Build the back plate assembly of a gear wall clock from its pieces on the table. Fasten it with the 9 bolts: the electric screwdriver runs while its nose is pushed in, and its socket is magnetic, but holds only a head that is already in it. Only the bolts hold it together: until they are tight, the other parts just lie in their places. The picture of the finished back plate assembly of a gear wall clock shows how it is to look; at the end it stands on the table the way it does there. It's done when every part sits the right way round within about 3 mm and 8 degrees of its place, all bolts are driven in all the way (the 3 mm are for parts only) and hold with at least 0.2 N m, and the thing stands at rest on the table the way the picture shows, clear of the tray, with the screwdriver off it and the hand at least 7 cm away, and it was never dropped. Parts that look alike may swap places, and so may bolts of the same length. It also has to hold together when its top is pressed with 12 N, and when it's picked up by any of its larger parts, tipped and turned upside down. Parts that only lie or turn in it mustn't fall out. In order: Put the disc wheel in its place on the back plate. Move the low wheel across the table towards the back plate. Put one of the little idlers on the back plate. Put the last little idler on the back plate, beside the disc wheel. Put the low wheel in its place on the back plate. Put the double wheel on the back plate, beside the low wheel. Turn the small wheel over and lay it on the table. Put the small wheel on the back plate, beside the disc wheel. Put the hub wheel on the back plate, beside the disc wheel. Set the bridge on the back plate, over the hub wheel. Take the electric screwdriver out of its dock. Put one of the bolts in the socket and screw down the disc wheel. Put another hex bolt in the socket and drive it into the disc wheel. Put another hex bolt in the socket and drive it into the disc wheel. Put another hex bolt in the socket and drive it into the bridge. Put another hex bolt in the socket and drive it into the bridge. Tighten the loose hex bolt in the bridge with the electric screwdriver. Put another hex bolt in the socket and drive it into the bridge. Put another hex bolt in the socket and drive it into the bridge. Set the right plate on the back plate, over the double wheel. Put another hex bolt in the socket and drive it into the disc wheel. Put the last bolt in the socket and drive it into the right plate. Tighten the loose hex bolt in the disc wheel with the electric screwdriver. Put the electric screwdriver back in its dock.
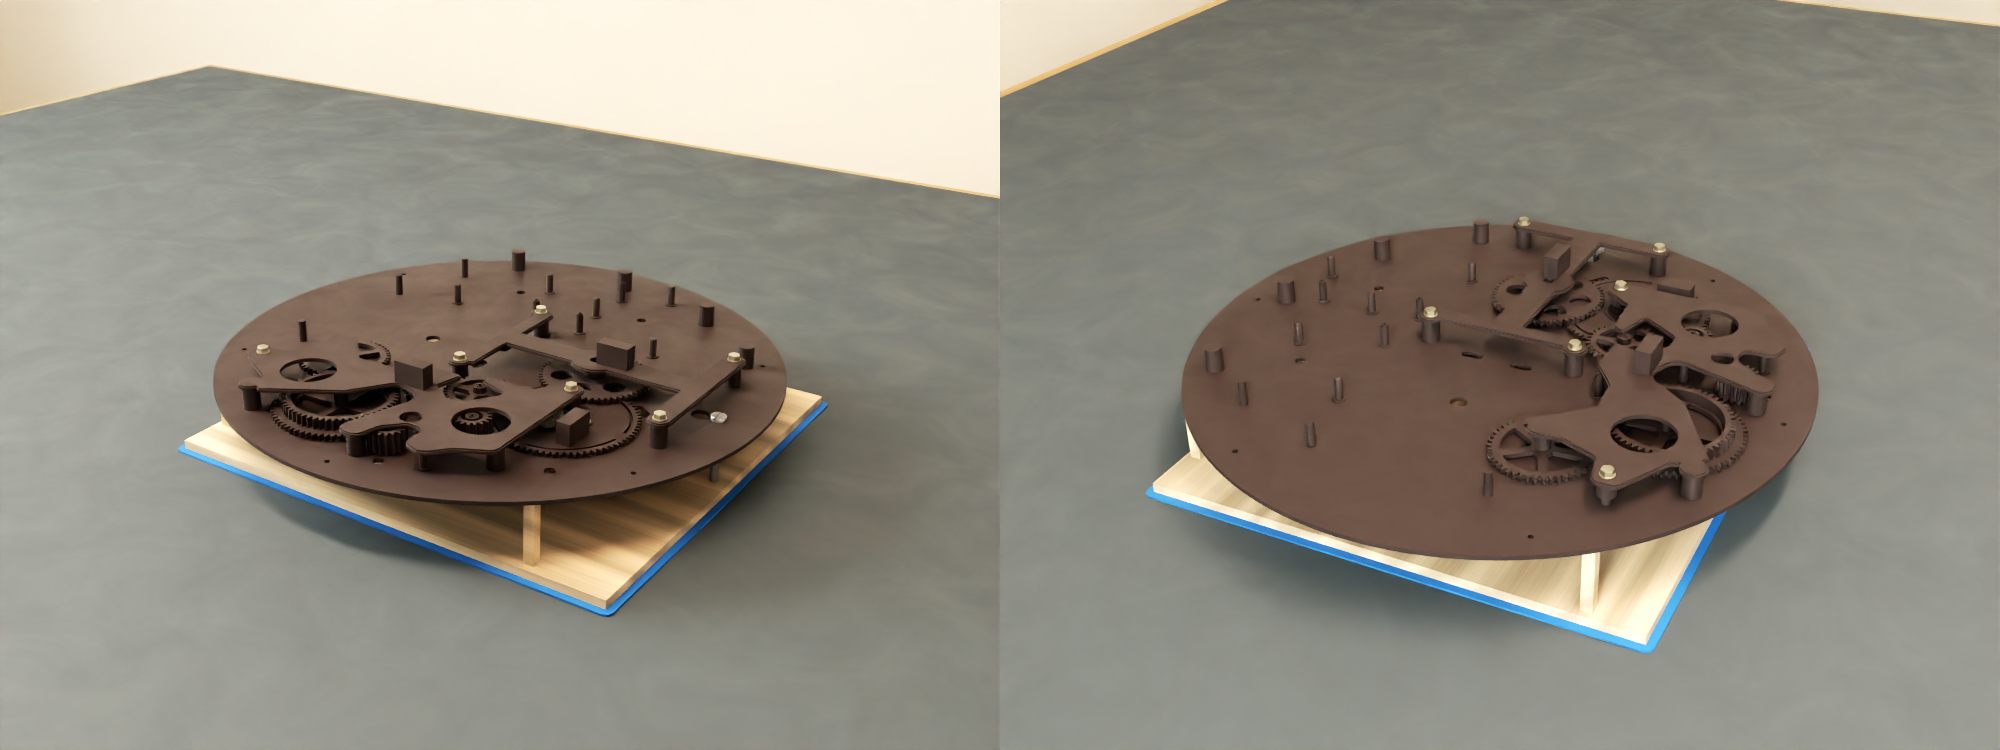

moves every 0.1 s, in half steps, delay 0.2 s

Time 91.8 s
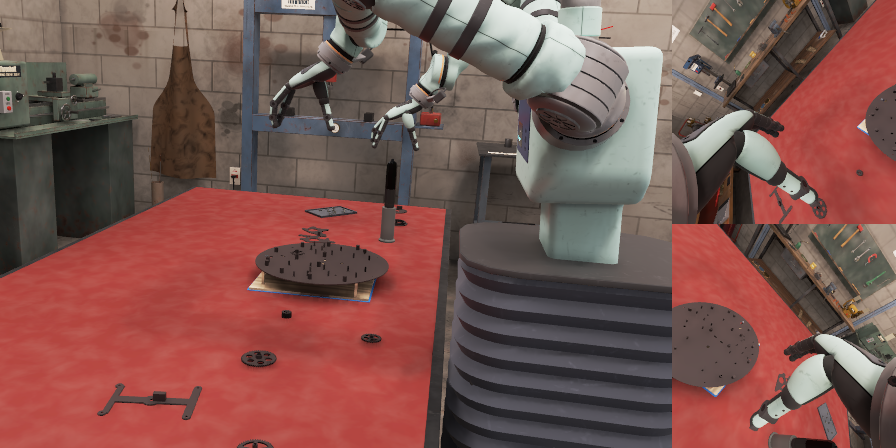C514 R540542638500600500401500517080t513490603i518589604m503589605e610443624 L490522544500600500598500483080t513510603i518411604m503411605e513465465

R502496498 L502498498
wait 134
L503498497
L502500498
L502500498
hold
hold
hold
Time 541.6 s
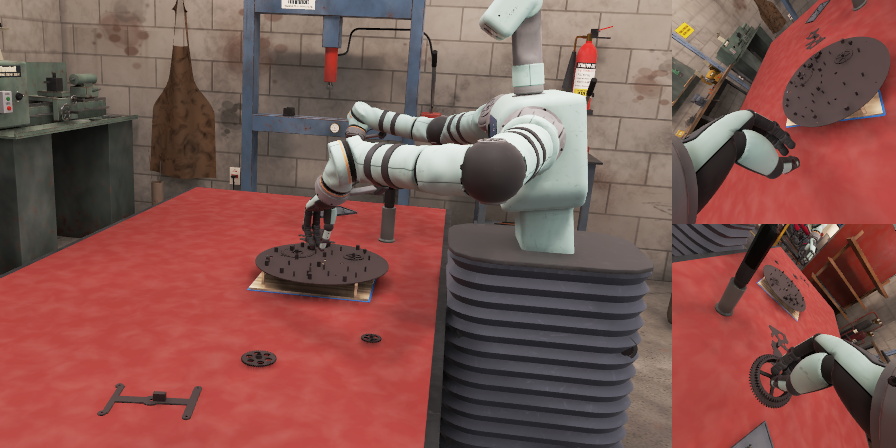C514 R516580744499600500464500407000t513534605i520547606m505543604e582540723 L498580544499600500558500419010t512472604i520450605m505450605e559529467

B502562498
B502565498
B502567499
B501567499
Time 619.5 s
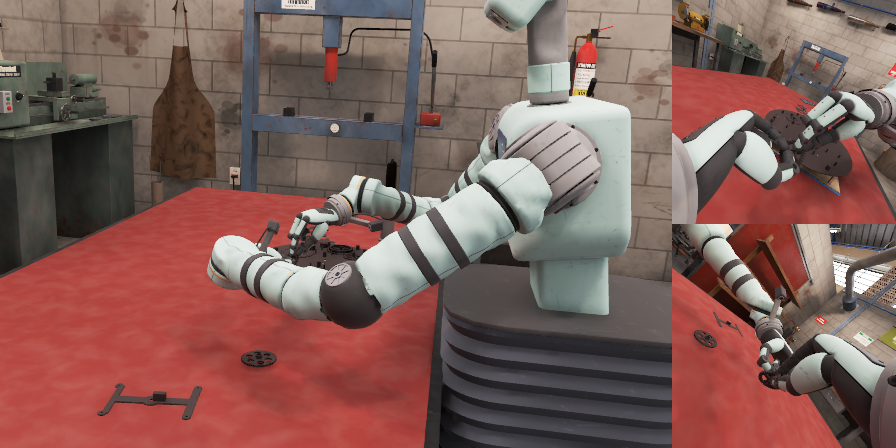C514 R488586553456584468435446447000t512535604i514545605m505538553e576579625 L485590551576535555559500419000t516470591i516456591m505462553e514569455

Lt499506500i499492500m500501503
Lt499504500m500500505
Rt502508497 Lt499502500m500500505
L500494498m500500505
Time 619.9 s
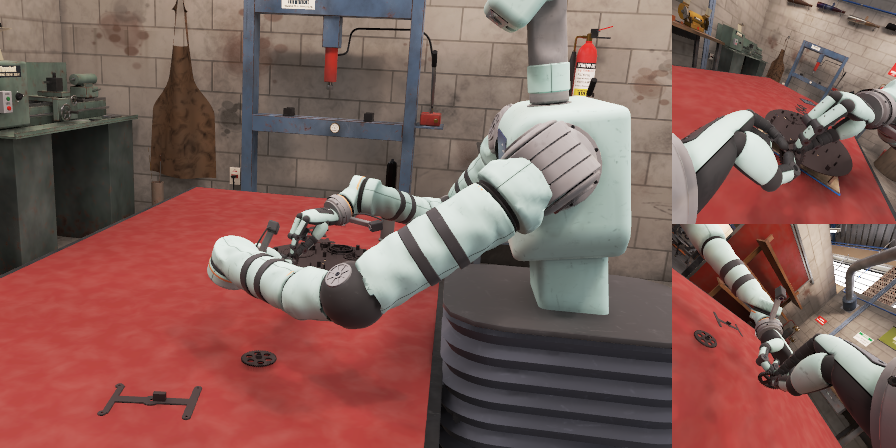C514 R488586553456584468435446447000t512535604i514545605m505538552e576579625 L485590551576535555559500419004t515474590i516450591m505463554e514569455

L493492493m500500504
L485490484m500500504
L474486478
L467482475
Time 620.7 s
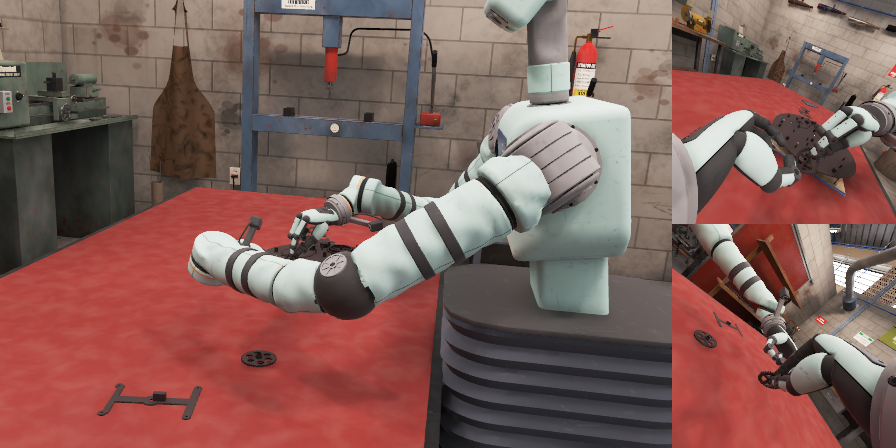C514 R488586553456584468435446447000t512535604i514545605m505538552e576579625 L476586545576535555559500419007t514475590i515447591m505463562e511564455

hold
L504496499
hold
hold
hold
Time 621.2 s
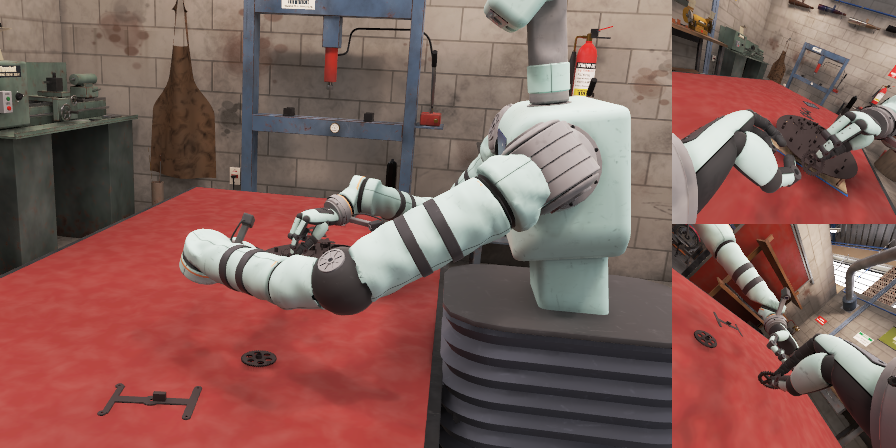C514 R488586553456584468435446447000t512535604i514545605m505538552e576579625 L475585544576535555559500419007t514475590i515447591m505463562e511564455

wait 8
Rt502507498
hold
hold
hold
hold
hold
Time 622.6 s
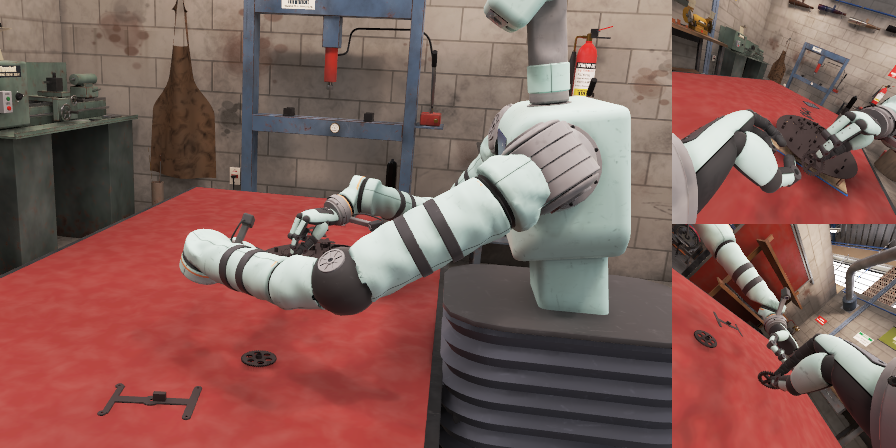C514 R488586553456584468435446447000t513535604i514545605m505538552e576579625 L475585544576535555559500419007t514475590i515447591m505463562e511564455

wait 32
L501494496
L501482480499500504500
L500470462493500509500
L497460444488502516500
R502498498502500498500 L496452430484502523500
R497508492510500486500i501493498 L499448419480500528500
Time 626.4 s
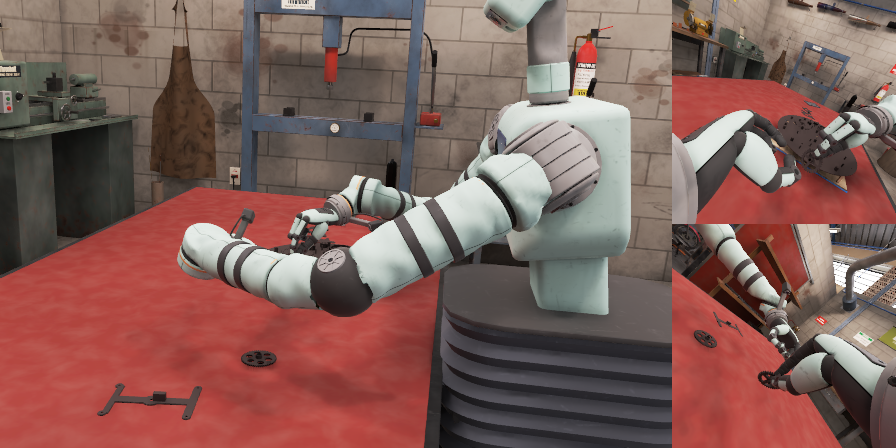C514 R488586553456584468435446447000t513535604i514545605m505538552e576579625 L474582538574541553559500419007t514475590i515447591m505463562e510561446

R489518486520502474500 L498444415479500530500
R485524480527502465500 L498442413477502532500
R484526476530502461500 L500442413475502533500
R484528476532504458500 L502442415475502533500
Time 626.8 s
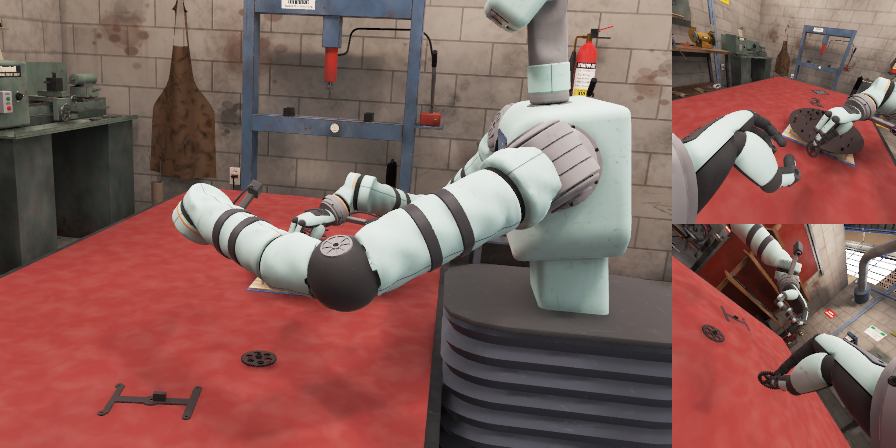C514 R487589551468592477428461443000t513535604i514545605m505538552e566576623 L473571521562564546559500419007t514475590i515447591m505463562e511550428

R486528476532504458500 L502442415475502533500
R488528478532502458500 L502444413475502533500
R488528478531502456500 L503444410475502533500
R488532478531502456500 L500444413477500532500
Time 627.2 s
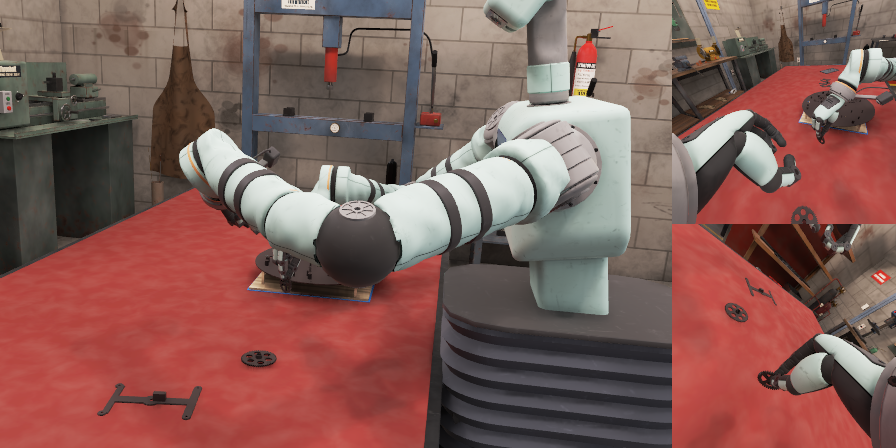C514 R484597547499600500420499440000t513535604i514545605m505538552e547568615 L472560501543585531559500419007t514475590i515447591m505463562e516536413

R489534480530502461500 L496448417477500532500
R491532485527502465500 L499452423479502530500
R494528491522502472500t501507497 L503454433480502526500
R499522496512502486500 L503460443481500521500
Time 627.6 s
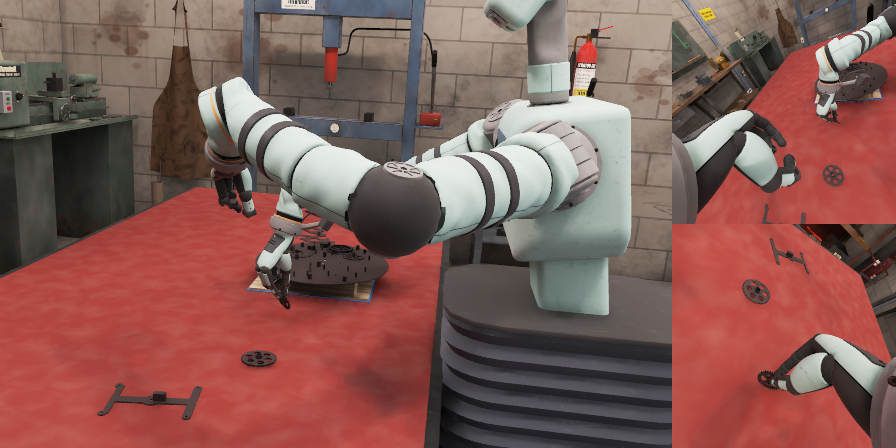C514 R482605543531592523425538446000t513535604i514545605m505538552e532560600 L471549481520597515559501419007t514475590i515447591m505463562e524524403

R502514500 L500466451485500519500
R502504502500500500500 L502474463488500516500
Rt500505499i501495498 L504480473490500512500
R505496503t500501500i500498500 L504488485
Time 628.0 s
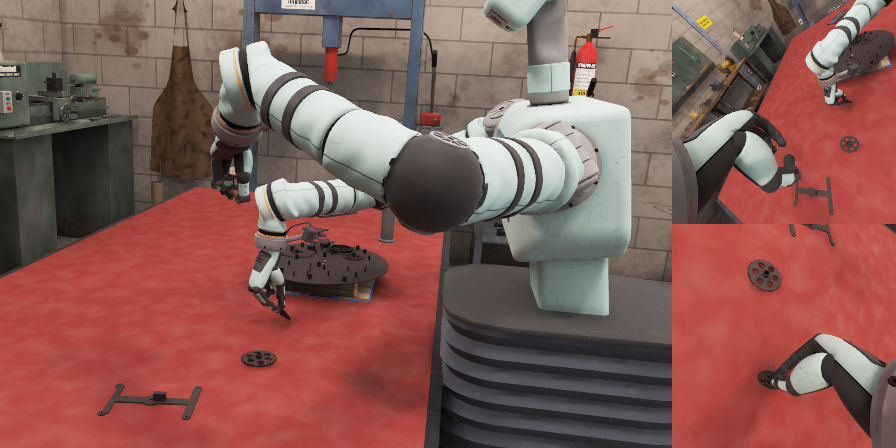C514 R481610542541587529429550450000t513535604i514545605m505538552e530560595 L470542468504600503559500419007t514475590i515447591m505463562e531517397

R507496507t500499500i500501500 L503494495498502502500
R508494509t500499500i500501500 L502496502
R510492509t500501500i500499500
R511492508t500501500i500500499
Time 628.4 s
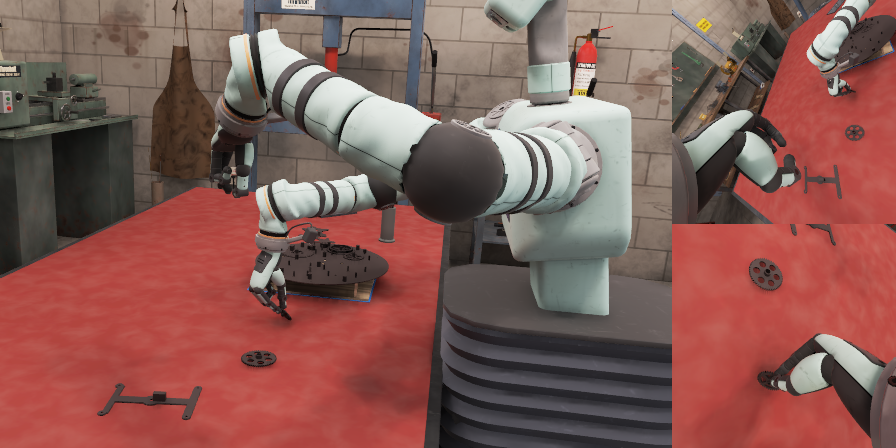C514 R482609543541587529430550450000t513534604i514546606m505538552e531560596 L470540465499600500558500418007t514475590i515447591m505463562e533516397

R509494507t501497499i500504499
R502500502t500489499i499511499m500499504
R498504498t500482499i499517499
R495506495t500481500i499517500m500499507
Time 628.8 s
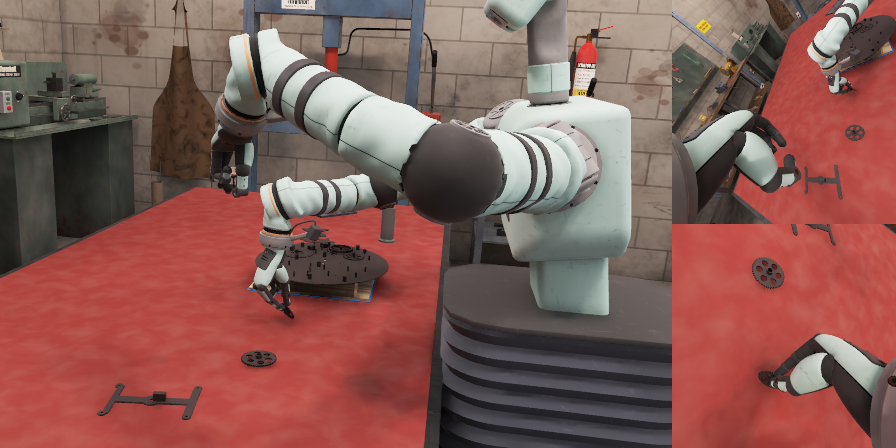C514 R483609544540587529429550450000t513532604i514548605m505538552e531560598 L470540465499600500558500418007t514475590i515447591m505463562e533516397

R493506493t500483500i500515500m500500504
R493502493m500500505
R490498491
R489498492
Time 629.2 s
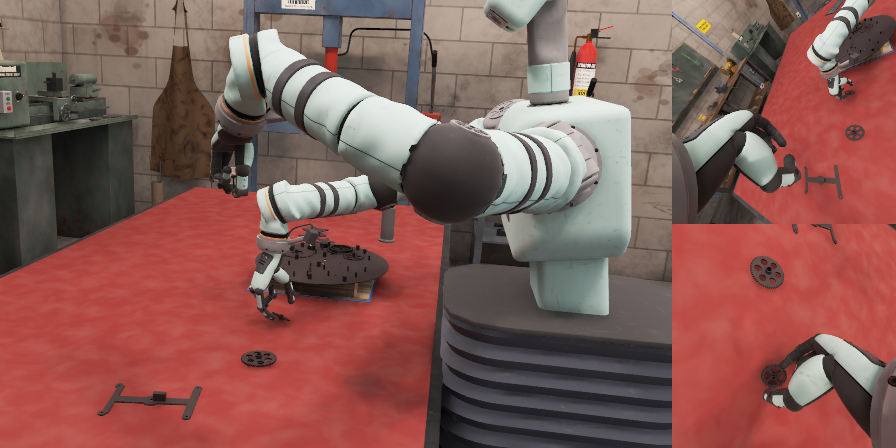C514 R482611543541586529430550450028t513512604i513568605m505537559e531560595 L470540465499600500558500418007t514475590i515447591m505463562e533516397

R489496492m500500501
R488492490t500500501m500500501
R488488490
R493490495
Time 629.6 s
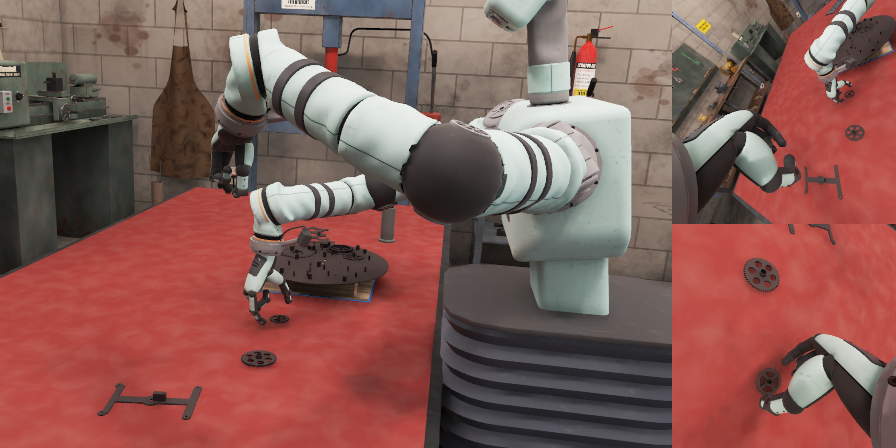C514 R479611540541586529430550450033t513508604i513571605m505537562e529559591 L470540465499600500558500418007t514475590i515447591m505463562e533516397

hold
hold
hold
hold
hold
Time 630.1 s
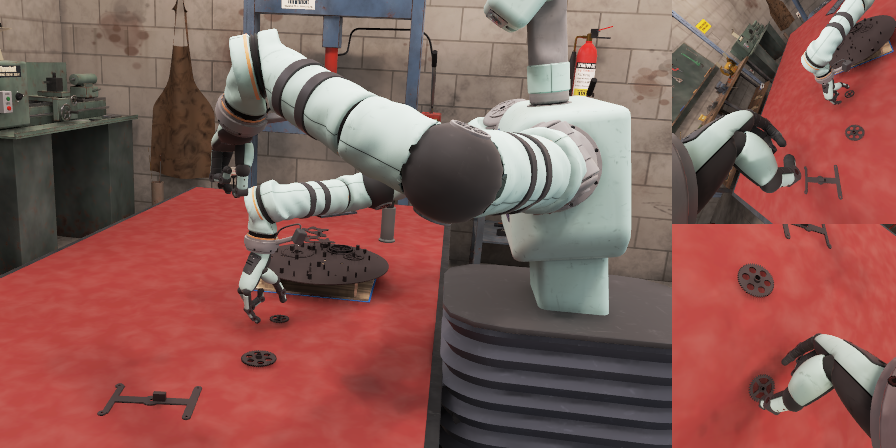C514 R477610539541587529429550450033t513508605i513571605m505537562e528558590 L470540465499600500558500418007t514475590i515447591m505463562e533516397

hold
R502492502
R502482502
R502474502
R502470502
R502470502
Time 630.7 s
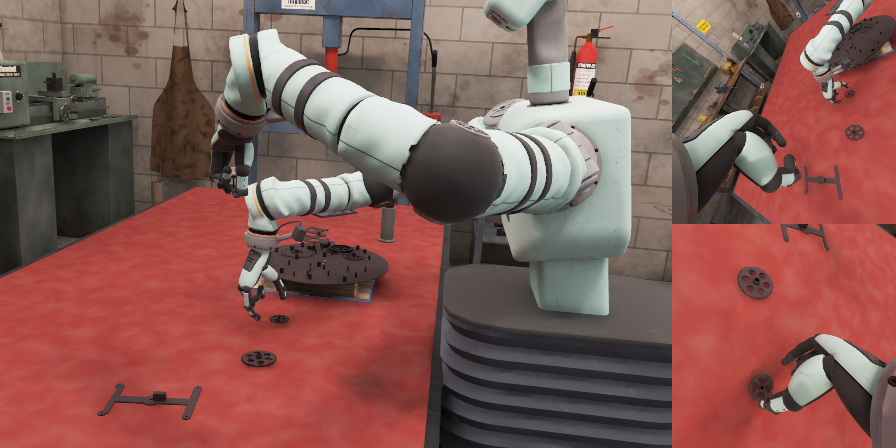C514 R477607539540587529429550450033t513508605i513571605m505537562e528557590 L470540465499600500558500418007t514475590i515447591m505463562e533516397

R500472502
R502476500
hold
R502494502
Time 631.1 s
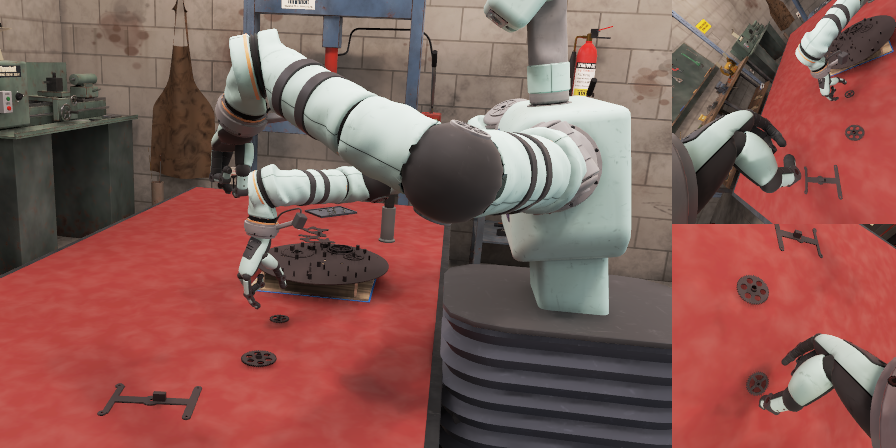C514 R477601539540587529429550450033t513508605i513571605m505537562e527554591 L470540465499600500558500418007t514475590i515447591m505463562e533516397

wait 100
Rt500499500i500501501m500500501
Rt500495500i502506501m499501511
Rt500488500i504512501m499511529
Rt500484499i505513500m499536539
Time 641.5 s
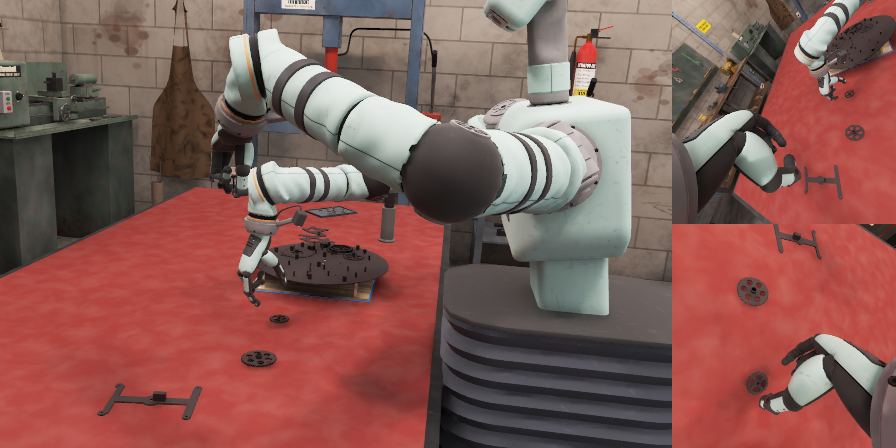C514 R477601539541587529429550450034t513508605i513572605m505537563e527554591 L470540465499600500558500418007t514475590i515447591m505463562e533516397

Rt500486498i505511498m501546530
Rm501541513
Ri502504499m501523502
Rm501510500
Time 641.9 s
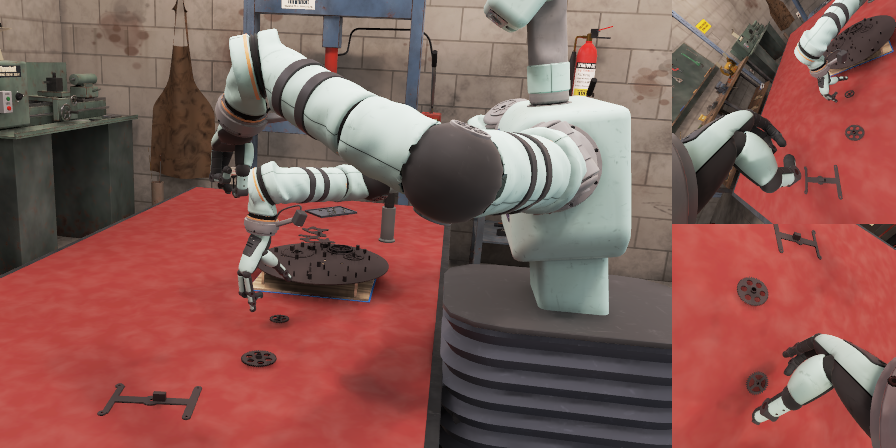C514 R477601539541587529429550450075t512492604i518586605m505574605e527554591 L470540465499600500558500418007t514475590i515447591m505463562e533516397

Rm500504500
hold
hold
hold
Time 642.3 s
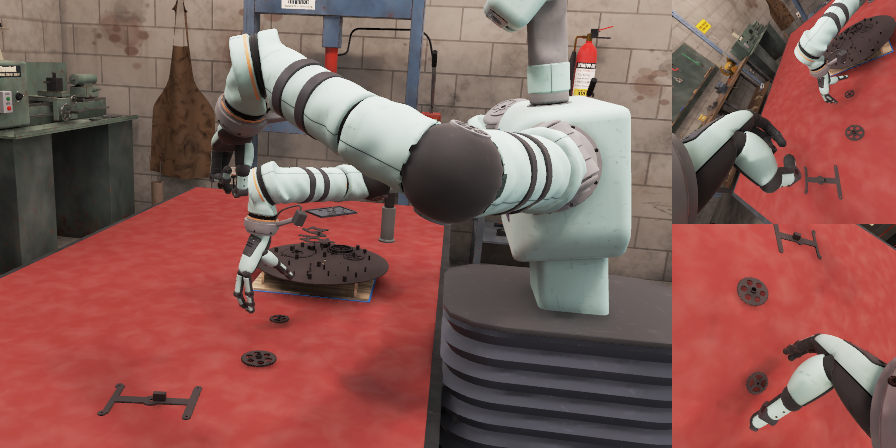C514 R477601539541587529429550450080t512489603i520589604m505590606e527554591 L470540465499600500558500418007t514475590i515447591m505463562e533516397

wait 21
Rt500503501i500499500
R509502505497498505500t500510501i500494501m500494499
R518508511493494507500t500516501i500489501m500488500
R521510515486490514500i500486501m500488500
R518508513476484526500t500511500i500488500m500488500e545550551
R516508512469478532500t500505500i500496500m500490500
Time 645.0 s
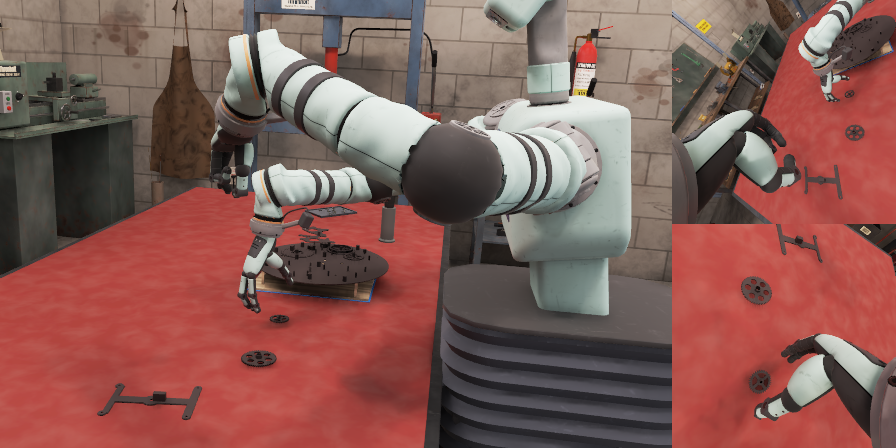C514 R479603540534591526429542444062t513503605i520578606m505579605e530558597 L470540465499600500558500418007t514475590i515447591m505463562e533516397

R514508512469478532500t500504500i500496500m500495500
R512510510471480531500i500499500m501500500
R510514509474482527500t500509500i500496500m500498500
R507518507483488517500t501517498i500492500m500494499
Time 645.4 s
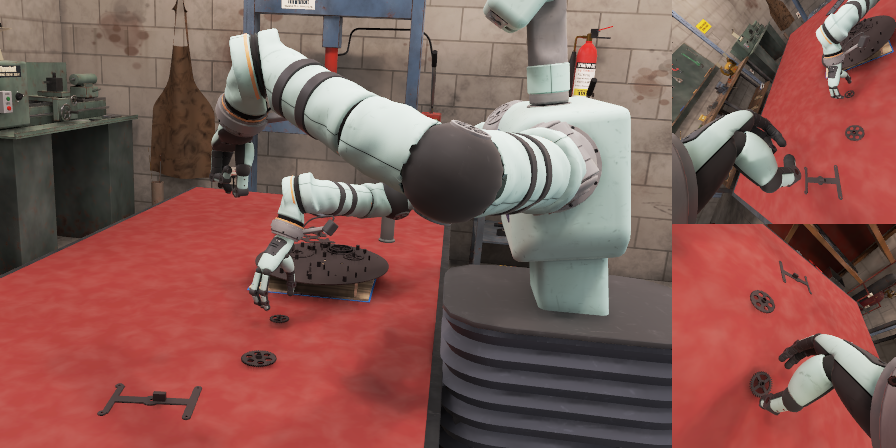C514 R481605542508599507433511427049t513509605i520571606m505571605e543570608 L470540465499600500558500418007t514475590i515447591m505463562e533516397

R503522506493496507500t501520496i500490499m500490498
R502516502t500493500i500501500m500500501
Rm500503501
hold
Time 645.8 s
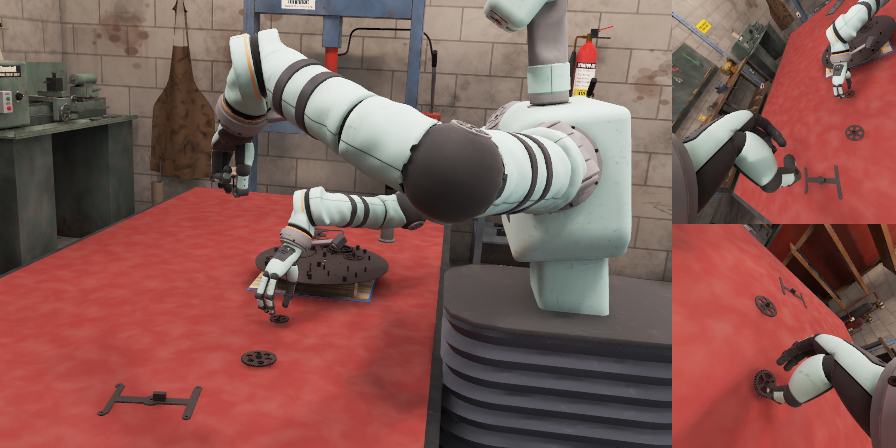C514 R481610543500600500436500423027t513524603i520564605m505565604e549574610 L470540465499600500558500418007t514475590i515447591m505463562e533516397

Rm500502500
hold
hold
hold
hold
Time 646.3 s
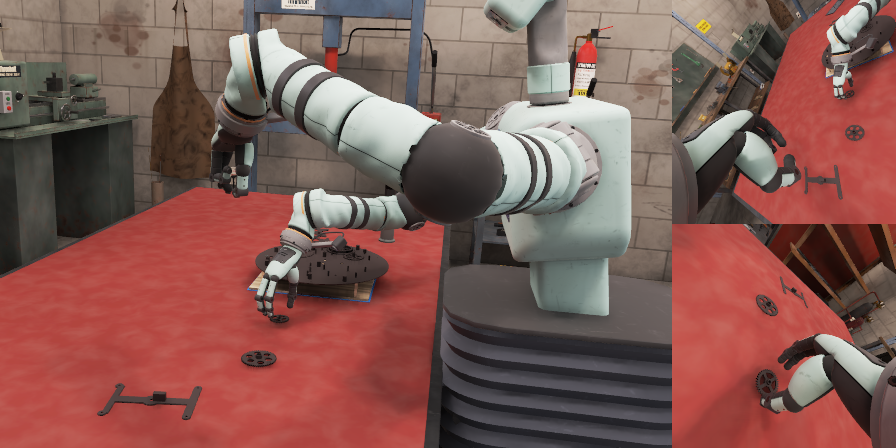C514 R482610543500600500436500423047t513510604i520569606m505569605e549574610 L470540465499600500558500418007t514475590i515447591m505463562e533516397

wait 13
R502500502
R502508502
R502518502
R502518502
R502514502500500502500
R503508504
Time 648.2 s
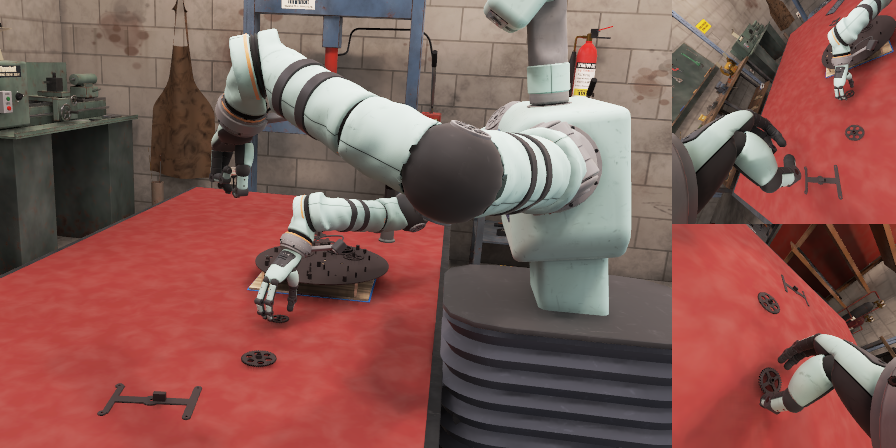C514 R482613543500600500436500423047t513510604i520569606m505569605e550575609 L470540465499600500558500418007t514475590i515447591m505463562e533516397

hold
hold
hold
hold
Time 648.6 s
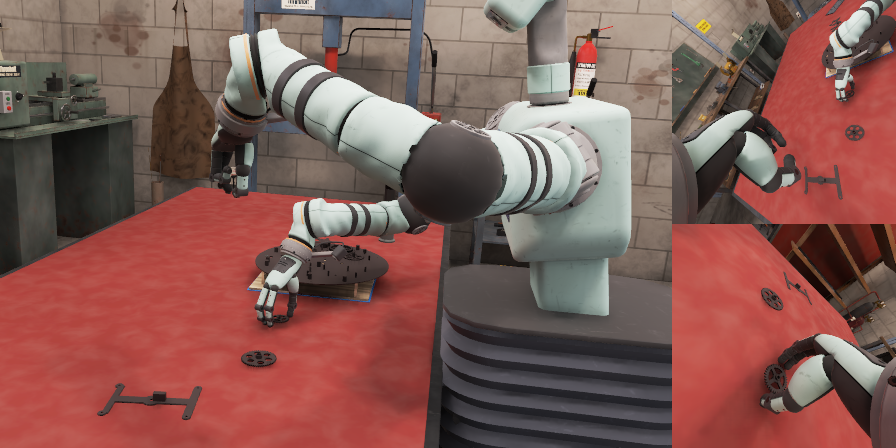C514 R482615543499600500436500423047t513510604i520569606m505569605e551576609 L470540465499600500558500418007t514475590i515447591m505463562e533516397

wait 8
Rm500500499
hold
Rt500501500m500499500
Rt500506500i500496500m500496501
R502498500t500505500
Rt500505500i500495500m500495500
Rt500504500i500495500m500495500
Rt500501500i500499500m500499500
Rt500502500i500499500m500499500
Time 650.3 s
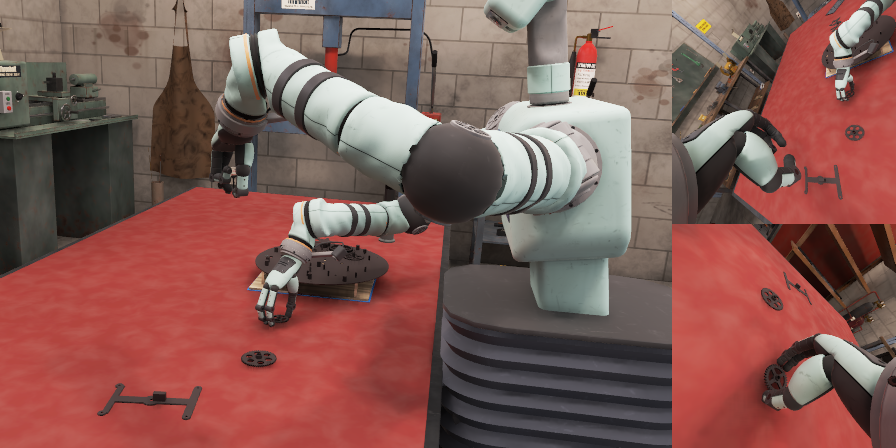C514 R482615543499600500436500423037t513515604i520565606m505564605e551576609 L470540465499600500558500418007t514475590i515447591m505463562e533516397

Rt500502500i500499500
hold
Rm500498500
Rt500502500i500498500
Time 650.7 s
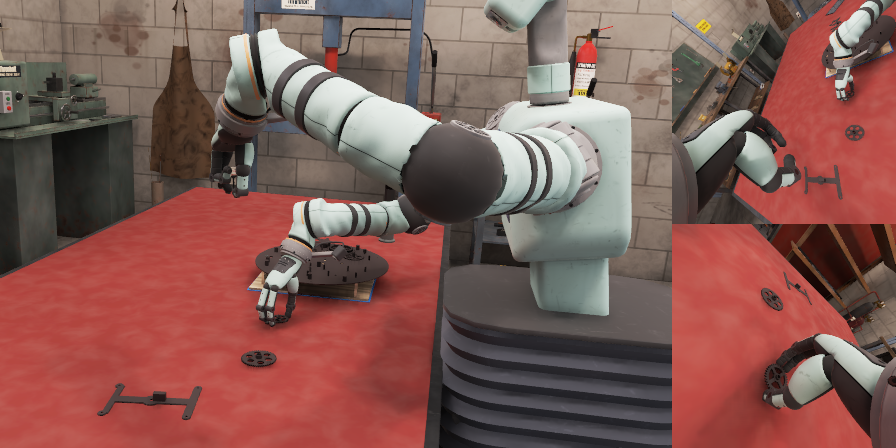C514 R482615543499600500436500423035t513516605i520564606m505563605e551576609 L470540465499600500558500418007t514475590i515447591m505463562e533516397

R502498502500500498500
R504496501t500503500
hold
hold
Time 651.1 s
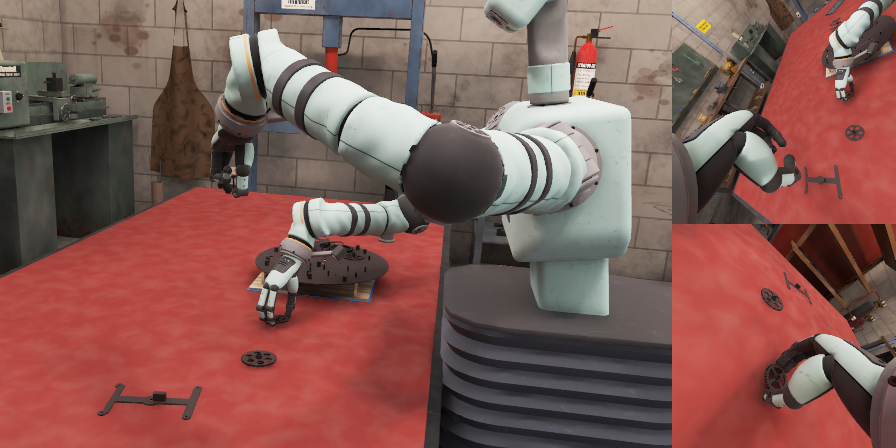C514 R482615543500600500436500423034t513516605i520563606m505563606e551576609 L470540465499600500558500418007t514475590i515447591m505463562e532516397

hold
hold
Rm500498499
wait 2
Rm500499500
